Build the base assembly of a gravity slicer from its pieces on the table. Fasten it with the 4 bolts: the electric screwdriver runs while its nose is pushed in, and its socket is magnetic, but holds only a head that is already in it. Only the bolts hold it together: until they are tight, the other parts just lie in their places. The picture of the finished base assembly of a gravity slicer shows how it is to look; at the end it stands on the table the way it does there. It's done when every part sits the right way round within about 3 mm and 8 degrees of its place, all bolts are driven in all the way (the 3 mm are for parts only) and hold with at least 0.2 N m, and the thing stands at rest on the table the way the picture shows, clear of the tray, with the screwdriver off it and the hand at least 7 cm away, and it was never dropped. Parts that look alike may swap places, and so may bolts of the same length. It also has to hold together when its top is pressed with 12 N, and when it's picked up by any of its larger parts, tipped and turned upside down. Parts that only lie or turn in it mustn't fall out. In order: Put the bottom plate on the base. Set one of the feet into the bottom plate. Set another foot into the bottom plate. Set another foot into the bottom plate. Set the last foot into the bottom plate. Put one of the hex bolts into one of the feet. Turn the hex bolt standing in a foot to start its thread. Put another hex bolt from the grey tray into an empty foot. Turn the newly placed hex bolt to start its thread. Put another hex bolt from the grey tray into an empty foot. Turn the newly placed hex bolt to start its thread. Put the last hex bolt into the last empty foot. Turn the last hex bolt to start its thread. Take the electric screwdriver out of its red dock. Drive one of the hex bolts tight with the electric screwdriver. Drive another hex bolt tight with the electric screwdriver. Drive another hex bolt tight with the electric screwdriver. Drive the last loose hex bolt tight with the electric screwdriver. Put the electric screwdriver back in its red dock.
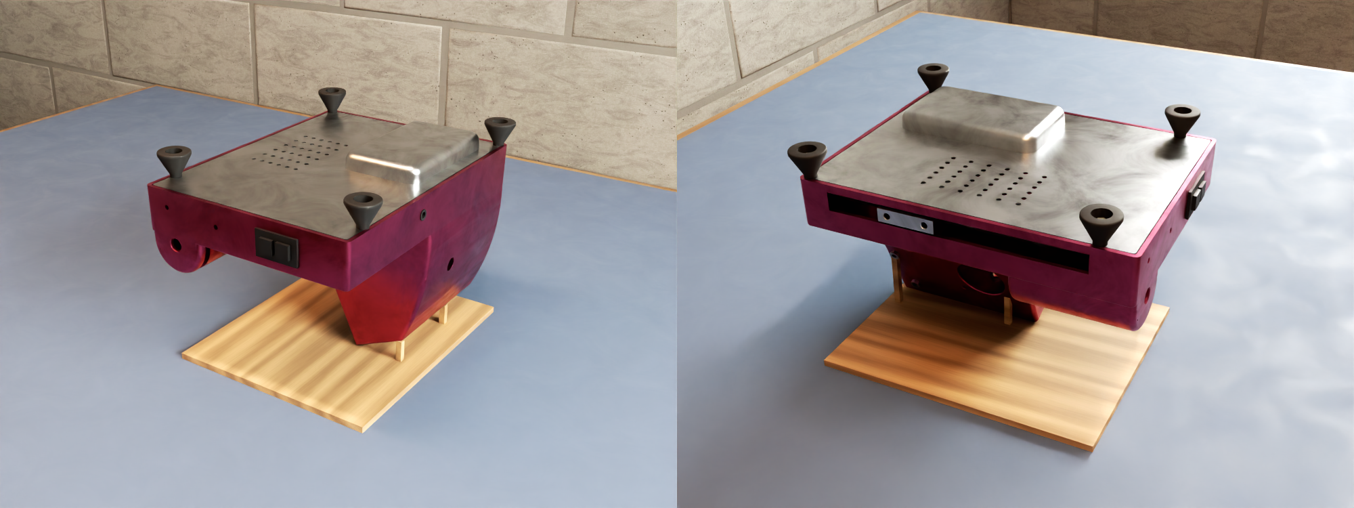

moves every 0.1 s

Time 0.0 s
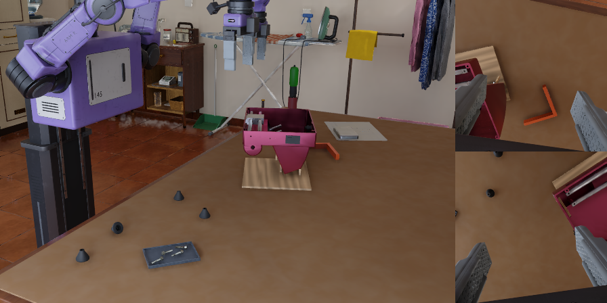C520 R510558574500600500546500589094e428518574 L525571685500600500546500589094e445495680

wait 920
R499500499 L501500499
R494501494500498500500 L503502495
R488503487500496500500 L507504490
R478506475500492500500 L512507483
R469508465500489500500 L515509478
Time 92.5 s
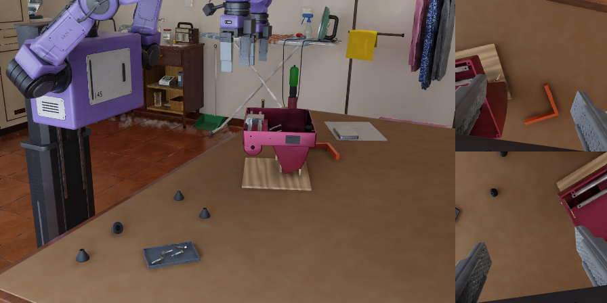C520 R507559571500600499542500591094e424514571 L527572682500600500546500589094e447496679

R462510457500486500500 L515509479
R457511453500485500500 L512507483
R455512452500484500500 L507504490
R454512452500484500500
R454512452500484501500e458493462 L501500499
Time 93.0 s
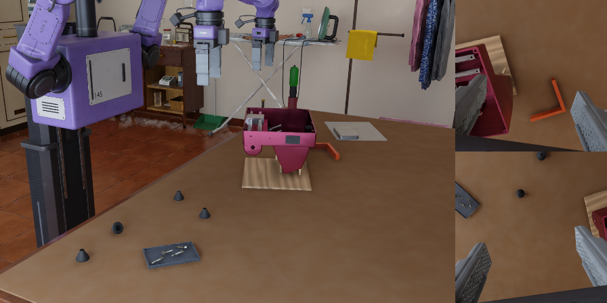C520 R490563552501600500522500598094e405505558 L532575676500600500546500589094e452498676

R454512452500484501500
R454512451500484501500
R455512451500484501500
R455512451500484501500
R455512452500484501500e459513468
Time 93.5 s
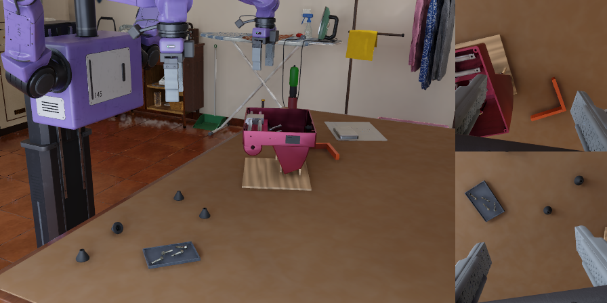C520 R471568532501600500498500600094e387505543 L532575675500600500546500589094e452498676

R455512451499484501500
R456512451499485500500
R458512453499485501500
R461511458500487501500e466521477
R469509467500489501500
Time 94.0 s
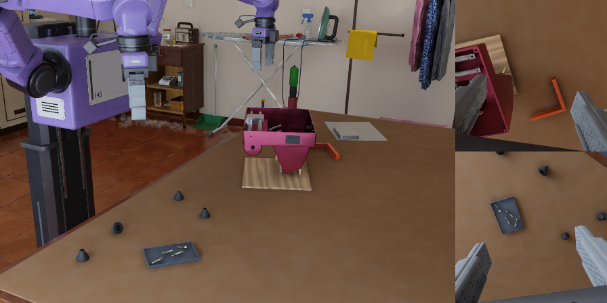C520 R453574512501600500475500597094e371512532 L532575675500600500546500589094e452498676

R477506476500493501500
R487502486499496501500
hold
R499500498
hold
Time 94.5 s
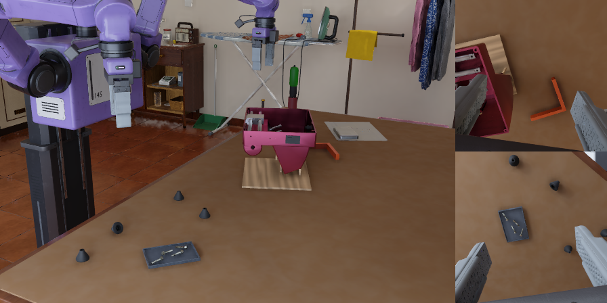C520 R447575506500600500469500595094e366516528 L532575676500600500546500589094e452498676

hold
hold
hold
hold
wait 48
B500500502
